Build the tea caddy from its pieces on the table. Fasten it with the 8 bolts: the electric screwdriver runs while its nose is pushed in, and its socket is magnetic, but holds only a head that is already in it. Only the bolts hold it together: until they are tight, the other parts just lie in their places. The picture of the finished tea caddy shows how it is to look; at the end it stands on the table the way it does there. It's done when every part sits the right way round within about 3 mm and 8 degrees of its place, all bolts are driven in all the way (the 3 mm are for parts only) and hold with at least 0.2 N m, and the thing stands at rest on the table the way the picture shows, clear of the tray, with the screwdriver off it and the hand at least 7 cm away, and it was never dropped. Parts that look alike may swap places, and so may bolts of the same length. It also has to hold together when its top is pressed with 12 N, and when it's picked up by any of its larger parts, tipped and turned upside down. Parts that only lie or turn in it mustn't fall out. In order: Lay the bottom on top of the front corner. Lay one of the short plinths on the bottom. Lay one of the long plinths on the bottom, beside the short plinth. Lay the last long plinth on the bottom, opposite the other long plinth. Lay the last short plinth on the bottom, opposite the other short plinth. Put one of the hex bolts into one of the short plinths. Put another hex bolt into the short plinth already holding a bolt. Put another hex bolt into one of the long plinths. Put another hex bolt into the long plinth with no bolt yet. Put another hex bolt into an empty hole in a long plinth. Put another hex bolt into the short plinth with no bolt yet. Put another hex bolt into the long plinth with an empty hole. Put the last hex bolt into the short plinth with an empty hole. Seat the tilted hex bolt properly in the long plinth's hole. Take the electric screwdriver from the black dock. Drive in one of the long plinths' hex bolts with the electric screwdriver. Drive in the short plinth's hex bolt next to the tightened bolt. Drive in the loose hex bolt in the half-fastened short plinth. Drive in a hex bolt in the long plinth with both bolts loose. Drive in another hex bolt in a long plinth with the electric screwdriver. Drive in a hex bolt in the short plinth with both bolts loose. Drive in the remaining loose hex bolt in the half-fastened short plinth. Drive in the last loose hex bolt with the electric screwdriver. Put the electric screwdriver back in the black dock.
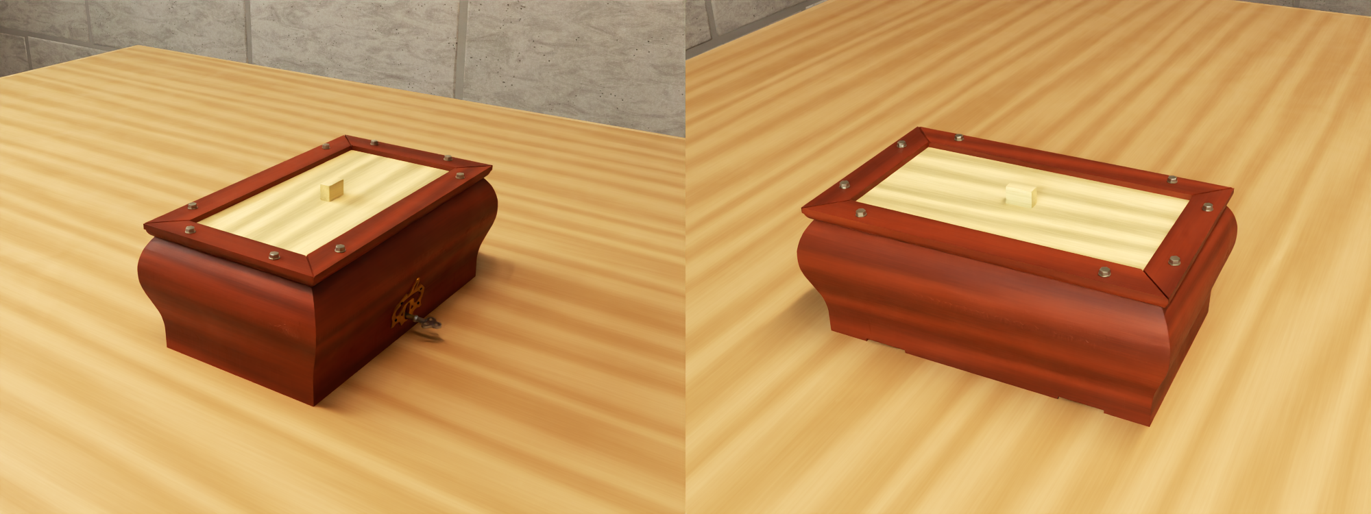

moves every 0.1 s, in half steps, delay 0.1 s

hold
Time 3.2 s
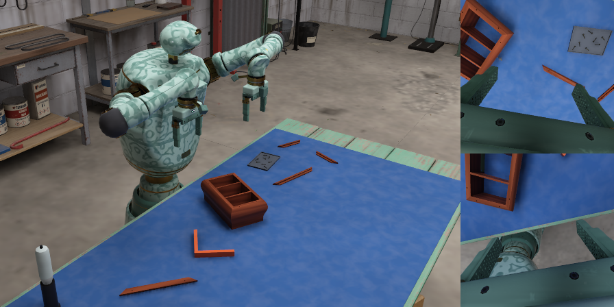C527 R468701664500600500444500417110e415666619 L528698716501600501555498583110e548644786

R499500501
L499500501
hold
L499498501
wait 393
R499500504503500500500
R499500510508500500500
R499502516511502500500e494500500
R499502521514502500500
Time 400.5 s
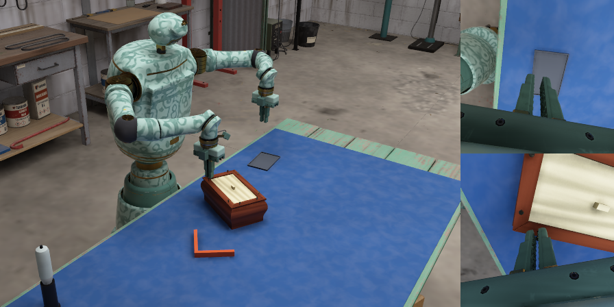C527 R487745677502600499583498444006e419685650 L542733784501600500584499445010e536683856

R500504500
R500504500
R500504500
R499504501
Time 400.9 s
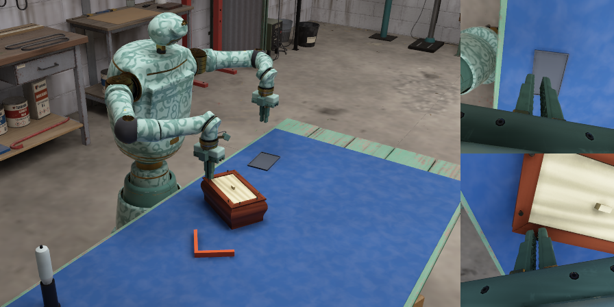C527 R487746677502600499583498444006e419686650 L542733784501600500584499445010e536683856

R499502501
R499502501
R499502501
R499502501
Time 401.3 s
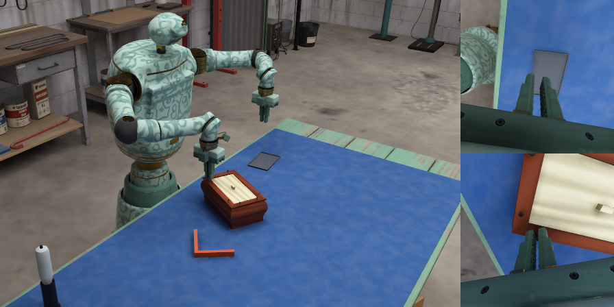C527 R487747677502600499583498444006e419686650 L542733784501600500584499445010e536683856

R499502501
R499502501
R499502501
R499504501
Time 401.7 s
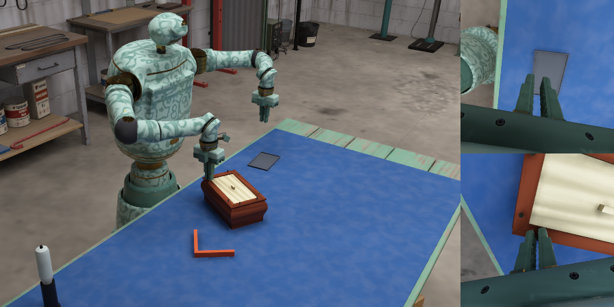C527 R487747677502600499583498444006e419687650 L542733784501600500584499445010e536683856

hold
R499502501
R499502501
R499504501
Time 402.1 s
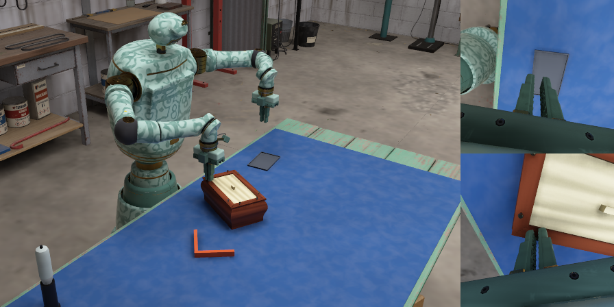C527 R487748678502600499583498444006e419687650 L542733784501600500584499445010e536683856

hold
hold
R499502501
hold
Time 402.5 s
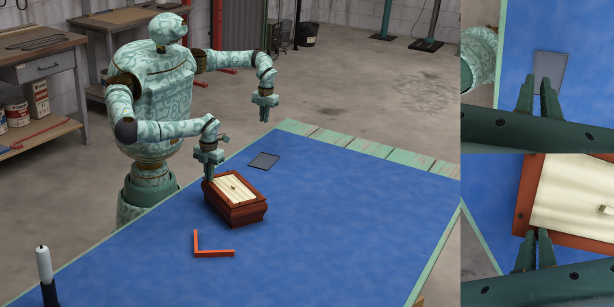C527 R487748678502600499583498444006e419687650 L542733784501600500584499445010e536683856

hold
hold
hold
hold
